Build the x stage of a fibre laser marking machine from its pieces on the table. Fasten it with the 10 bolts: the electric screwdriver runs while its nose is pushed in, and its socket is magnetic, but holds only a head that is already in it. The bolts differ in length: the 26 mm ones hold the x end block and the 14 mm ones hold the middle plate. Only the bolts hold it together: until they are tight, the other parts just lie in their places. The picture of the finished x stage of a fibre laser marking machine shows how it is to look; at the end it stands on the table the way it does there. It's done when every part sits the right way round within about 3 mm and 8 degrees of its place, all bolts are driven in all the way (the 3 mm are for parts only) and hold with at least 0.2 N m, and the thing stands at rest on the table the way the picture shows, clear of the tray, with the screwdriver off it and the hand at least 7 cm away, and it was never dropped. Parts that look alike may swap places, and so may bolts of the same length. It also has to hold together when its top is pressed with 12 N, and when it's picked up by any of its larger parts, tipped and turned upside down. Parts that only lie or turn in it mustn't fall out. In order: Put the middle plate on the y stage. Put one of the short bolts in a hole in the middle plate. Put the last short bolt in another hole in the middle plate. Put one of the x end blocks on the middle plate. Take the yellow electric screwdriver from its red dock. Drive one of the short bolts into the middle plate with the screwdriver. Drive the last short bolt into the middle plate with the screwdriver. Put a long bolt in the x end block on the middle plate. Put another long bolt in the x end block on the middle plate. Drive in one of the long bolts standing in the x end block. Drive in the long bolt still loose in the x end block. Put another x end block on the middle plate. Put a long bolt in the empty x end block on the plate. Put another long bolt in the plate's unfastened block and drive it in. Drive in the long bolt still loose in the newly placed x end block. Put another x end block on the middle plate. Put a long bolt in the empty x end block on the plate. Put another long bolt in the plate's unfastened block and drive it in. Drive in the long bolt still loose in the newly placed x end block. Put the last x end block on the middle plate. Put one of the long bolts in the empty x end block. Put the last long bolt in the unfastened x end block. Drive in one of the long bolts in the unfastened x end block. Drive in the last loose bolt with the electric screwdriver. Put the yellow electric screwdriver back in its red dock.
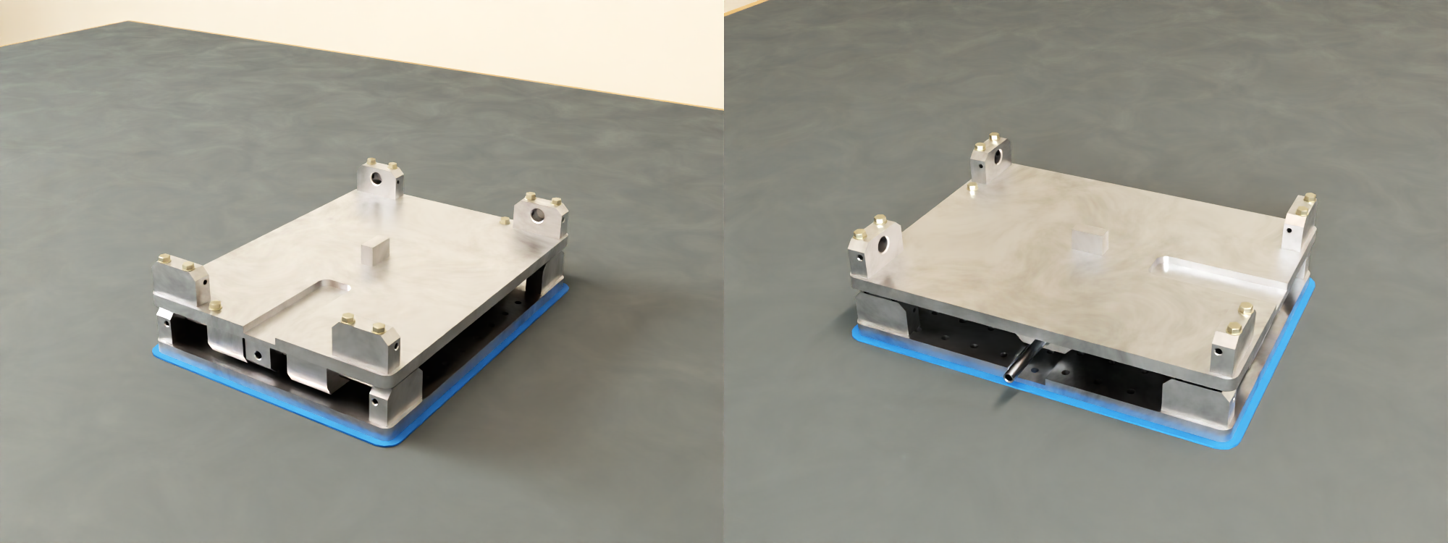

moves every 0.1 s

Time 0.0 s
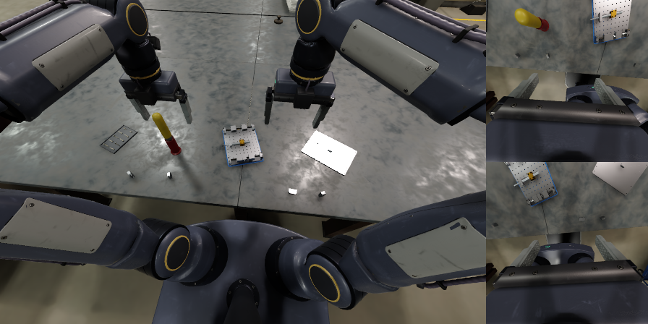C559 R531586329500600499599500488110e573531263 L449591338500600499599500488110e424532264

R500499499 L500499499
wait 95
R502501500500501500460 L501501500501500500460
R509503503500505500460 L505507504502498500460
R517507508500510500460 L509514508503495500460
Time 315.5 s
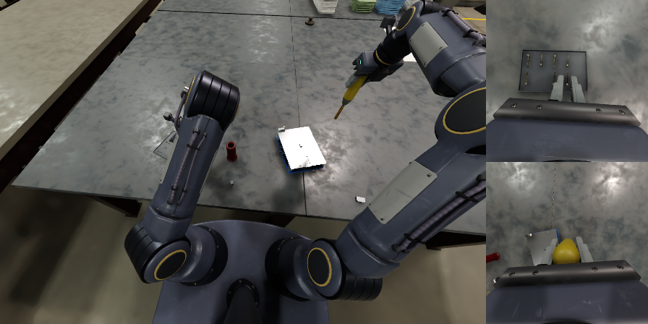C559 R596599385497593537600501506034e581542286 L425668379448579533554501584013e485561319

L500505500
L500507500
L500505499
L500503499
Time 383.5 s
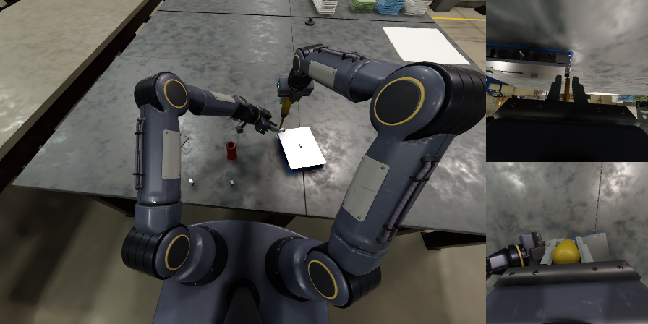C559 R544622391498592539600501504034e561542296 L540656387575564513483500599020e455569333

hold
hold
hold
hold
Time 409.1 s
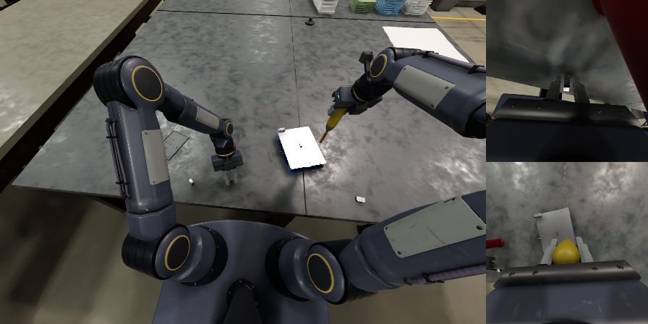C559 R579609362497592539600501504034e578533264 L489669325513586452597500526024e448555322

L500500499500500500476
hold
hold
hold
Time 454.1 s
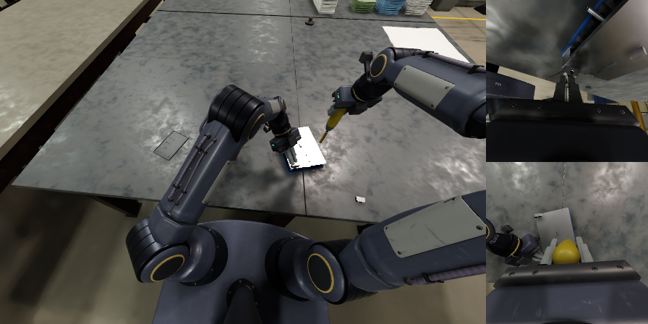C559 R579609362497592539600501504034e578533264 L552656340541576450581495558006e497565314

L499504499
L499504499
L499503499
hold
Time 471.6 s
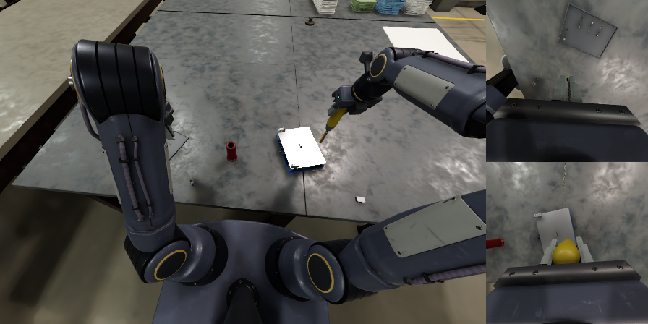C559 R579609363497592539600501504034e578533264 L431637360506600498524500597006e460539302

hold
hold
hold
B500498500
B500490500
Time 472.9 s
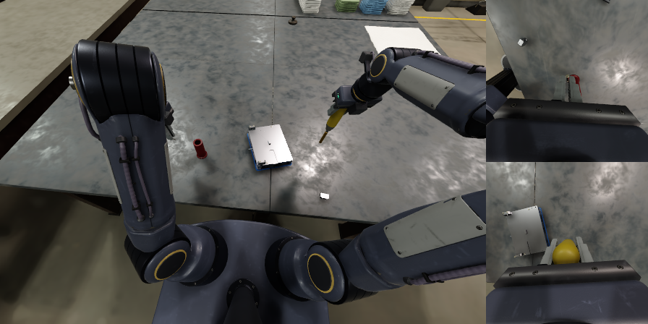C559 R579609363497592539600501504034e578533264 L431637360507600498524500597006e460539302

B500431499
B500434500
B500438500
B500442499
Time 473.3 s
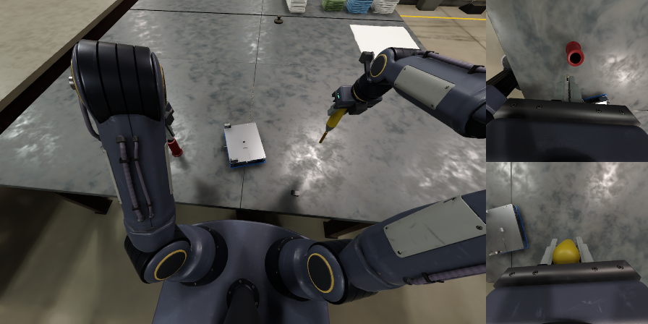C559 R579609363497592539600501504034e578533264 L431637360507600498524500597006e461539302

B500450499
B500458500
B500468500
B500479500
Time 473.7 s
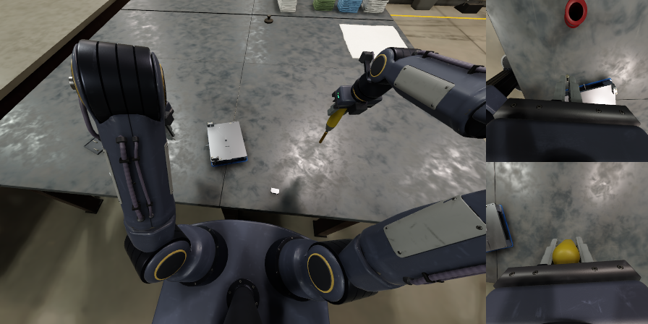C559 R579610363497592539600501504034e578533264 L431637360506600498524500597006e460539302

B500490500
hold
hold
hold
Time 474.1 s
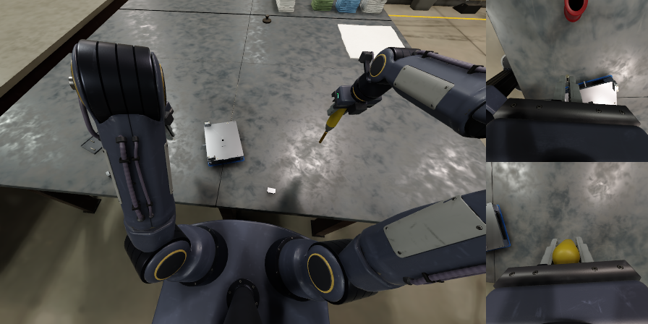C559 R579609363497592539600501504034e579533264 L431637360507600498524500597006e461539302

hold
hold
hold
hold
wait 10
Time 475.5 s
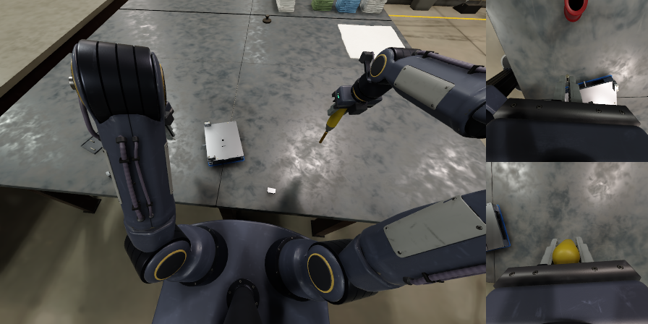C559 R579609363497592539600501504034e578533264 L431637360507600498524500597006e460539302

hold
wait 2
L503500498500499501500
L511502496501498505500
L520503495502496509500
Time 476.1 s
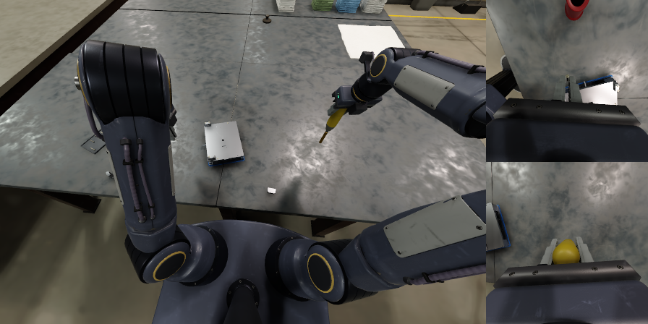C559 R579609363497592539600501504034e579533264 L435638359502600499522500598006e463538301

L528503493502494513500
L530502492501494515500
L530502492501493516500
L530503492501493516500
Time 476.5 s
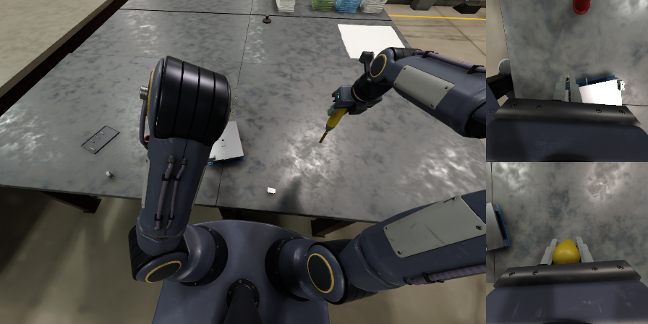C559 R579609363497592539600501504034e578533264 L445639356483599500513502599006e482541295

L531503492500493516500
L532503492499493516500
L531504492499493515500
L530507492499492515500
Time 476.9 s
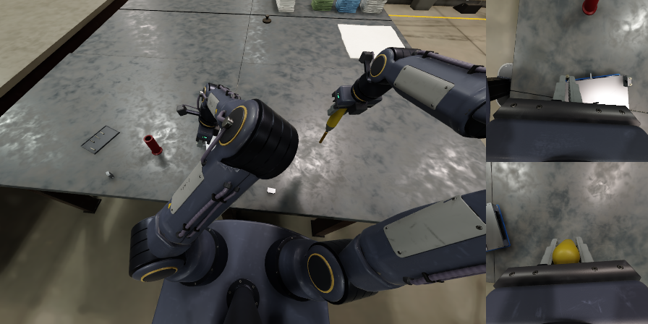C559 R579609363497592539600501504034e578533264 L460641353458591496501504600006e505552288

L529511492498492516500
L525515494497493515500
L518521495497493515500e530546504
L511522496496492515500
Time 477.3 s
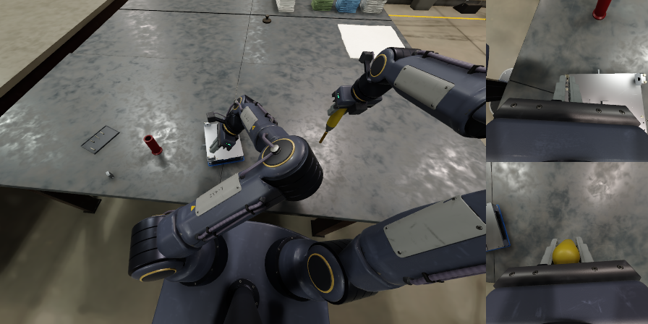C559 R579609363497592539600501504034e578533264 L470648351438578487488507599006e520569287

L505517497496492515500
L501510498497494512500
L499505499498497506500
L499502500
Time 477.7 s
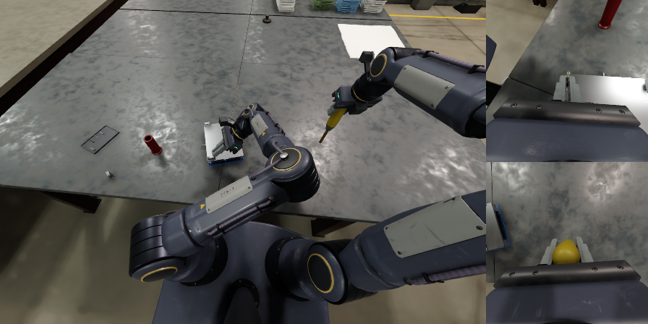C559 R579609363497592539600501504034e578533264 L471652350429568480480508598006e525582290

hold
L499500499
hold
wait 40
L499501500
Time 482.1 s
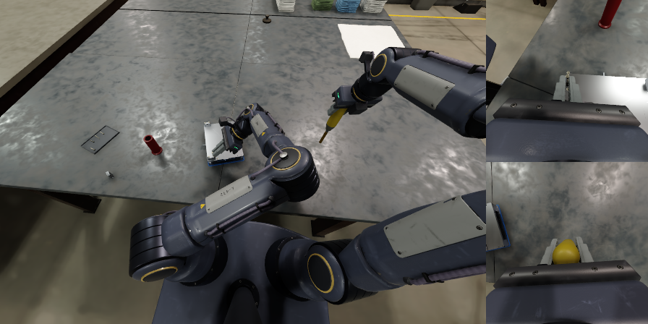C559 R579609363497592539600501504034e578533264 L471653350430568480480508598006e525582291

L499502500
hold
L499501500
hold
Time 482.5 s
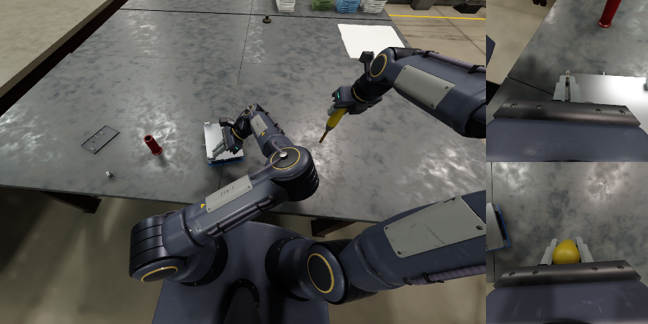C559 R579609363497592539600501504034e578533264 L471654351430568480480509598006e525583291

hold
L499501499
hold
L499501500
L499502500
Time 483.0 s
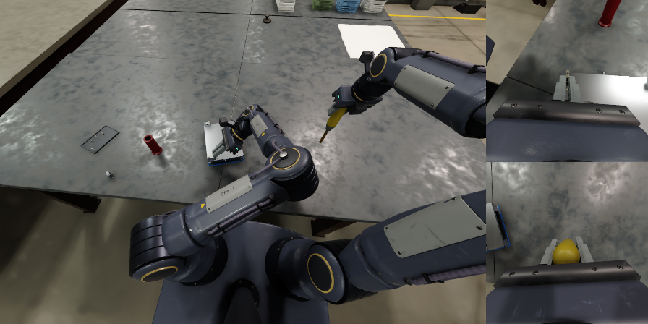C559 R579609363497592539600501504034e578533264 L471654351429568480480509598006e525583291

L499504499
L499499499
hold
hold
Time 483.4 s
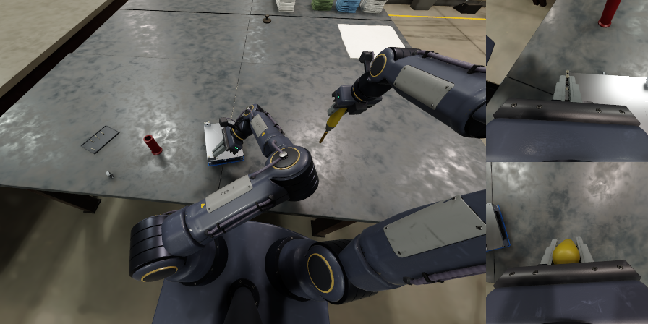C559 R579609363497592539600501504034e578533264 L471654351430568480480509598006e525583291

L499500499
hold
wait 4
L499500500
L500501500
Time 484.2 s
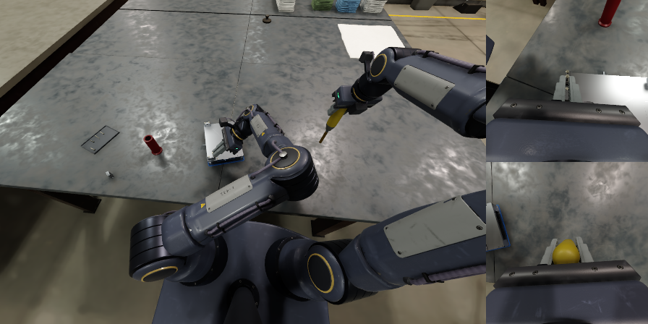C559 R579609363497592539600501504034e578533264 L471654351430568480480509598006e525583291

hold
L499502499
L499504499
L499500499500500500500
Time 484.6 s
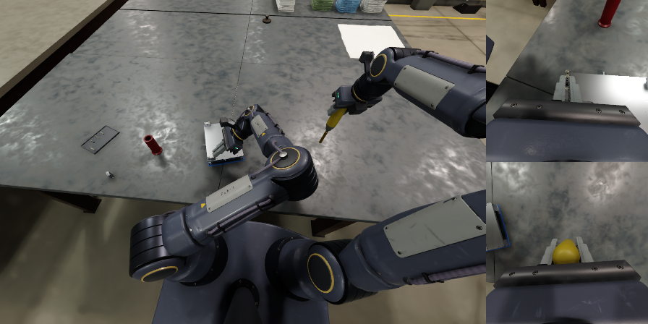C559 R579609363497592539600501504034e578533265 L471654351429567480480508598006e525584292

hold
hold
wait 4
L500500500
L500501499
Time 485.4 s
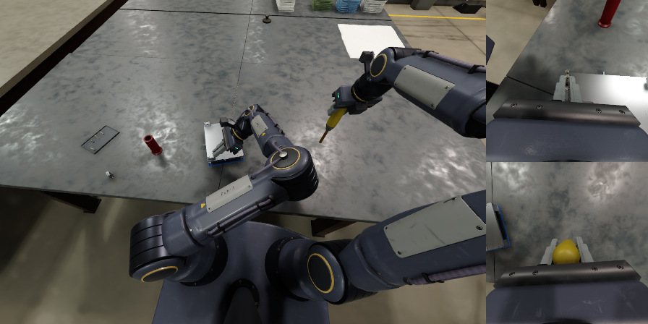C559 R579609363497592539600501504034e578533264 L471654351429567480480508598006e525584292

L500502499
L499504498
L499506499
L499499500
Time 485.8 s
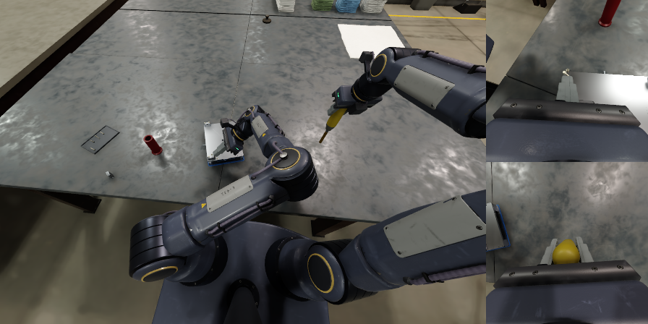C559 R579609363497592539600501504034e578533264 L471655351429567480480508598000e525584292

hold
hold
hold
hold
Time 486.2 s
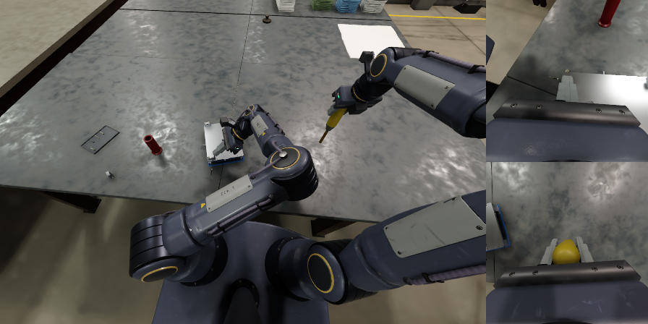C559 R579609363497592539600501504034e578533264 L471654351429567480480508598000e525584292

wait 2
L499499499
L499498499
hold
L499498500
L499497500
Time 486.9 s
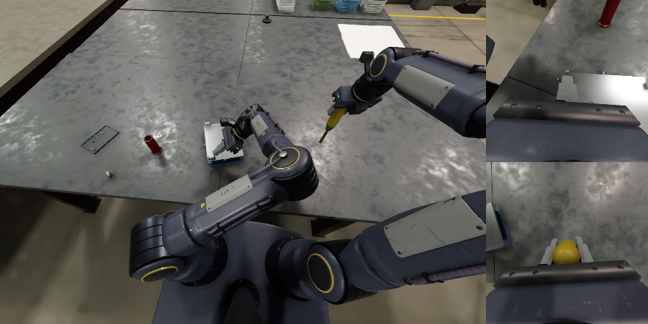C559 R579609363497592539600501504034e578533264 L471654351429567480480508598000e525583291

L499497500
L499498499
hold
hold
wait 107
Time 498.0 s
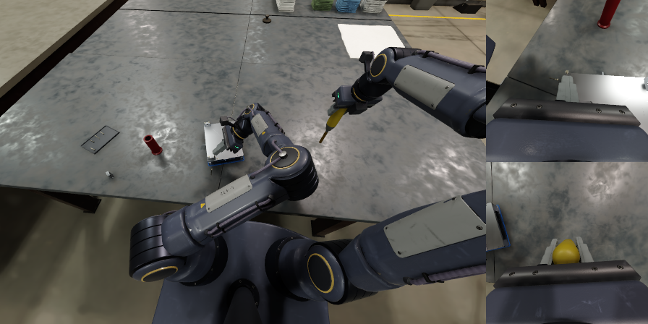C559 R579609363497592539600501504034e578533264 L471653351429567480480508598000e525583291

L499498499501501499500
L499495499501504498500
L499493498502508496500
L499492496502512495500
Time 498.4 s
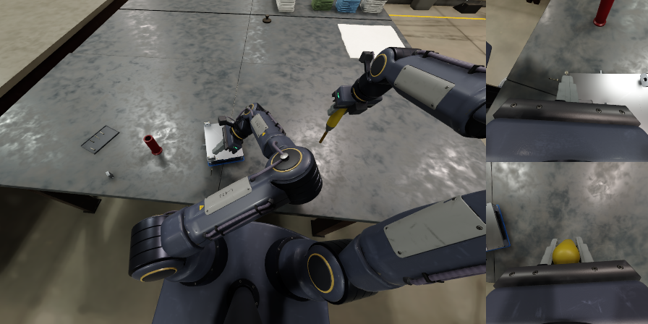C559 R579609363497592539600501504034e578533264 L471651351430571486488507599000e525580288

L498493493502515494524
L497495492502516493500
L497497492501515493500
L497498492501515493500
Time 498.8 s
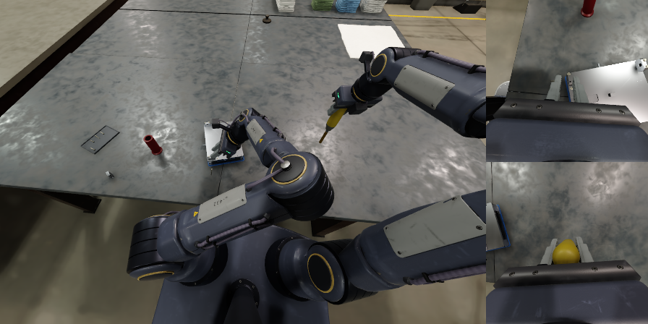C559 R579609363497592539600501504034e578533264 L470649348437577503511505599024e523570279

L497498492500515493500
L497499492500515493500
L497499492500515493500
L497499492499515492500
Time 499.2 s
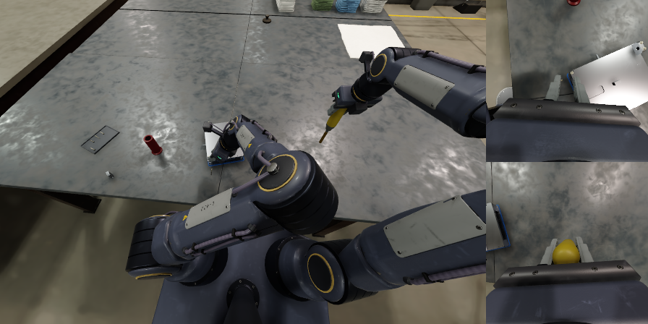C559 R579609363497592539600501504034e578533264 L469649345447583516533503594024e517559272

L497499492499515492500
L497499492499515493500
L496499492498515493500
L496499492497515493500
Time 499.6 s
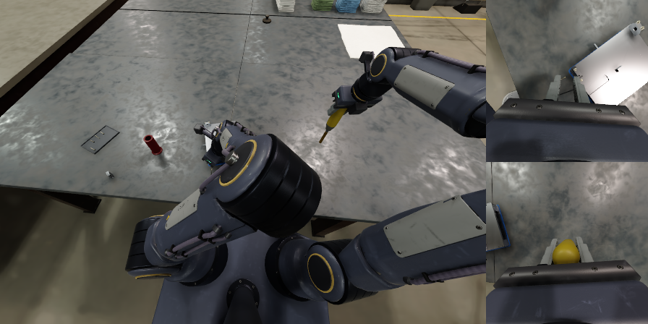C559 R579609363497592539600501504034e578533265 L468649342461589524554501584024e506548269

L496499492498513494500
L496499491498511496500
L497499493499507497500
L499499497499503499500
